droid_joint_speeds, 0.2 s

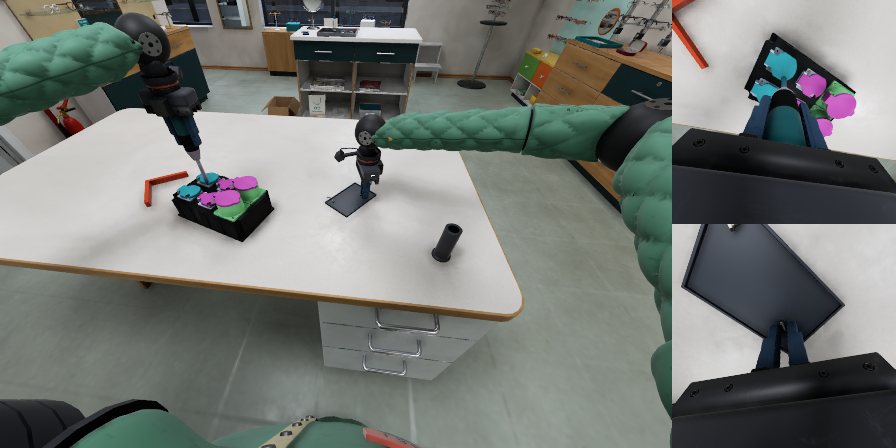R joints 94 27 -104 96 -88 77 -36, 787 -7 15, 0 0 -100, 97 26 0, 11. L joints 99 71 -88 110 96 -99 39, 695 462 218, 0 0 -100, -1 -100 0, 36. Torso joints 526. Base. Camera 142 13 526, 69 8 -72, 12 -99 0

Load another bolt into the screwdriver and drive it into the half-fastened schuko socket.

[0.00, 0.00, 0.00, 0.00, 0.00, 0.00, 0.00, 0.94, 0.00, 0.00, 0.00, 0.00, 0.00, 0.00, 0.00, 0.74, 0.000, 0.000, 0.000, 0.00]
